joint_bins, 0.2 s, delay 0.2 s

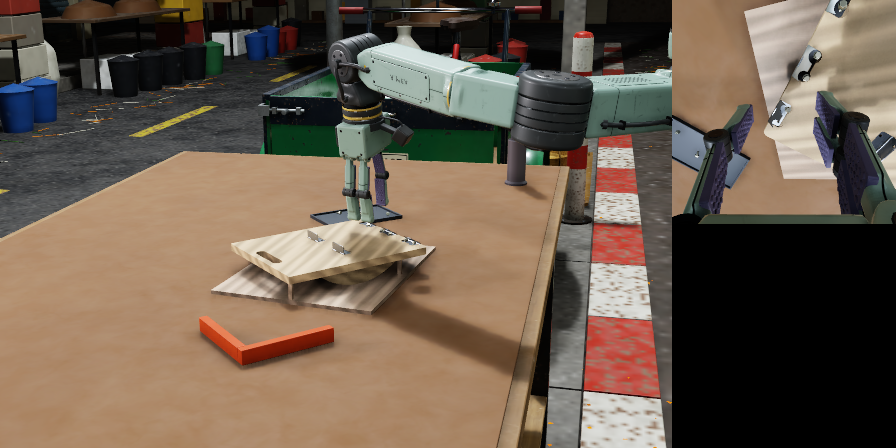R joints -58 92 83 94 79 94 160, 744 64 84, -5 -15 -99, 29 94 -15, 58. Torso joints 609. Base. Camera 386 1511 483, 27 -92 -28, -96 -27 -2

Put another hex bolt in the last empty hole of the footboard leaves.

134 133 130 131 129 122 79 47 128 128 128 128
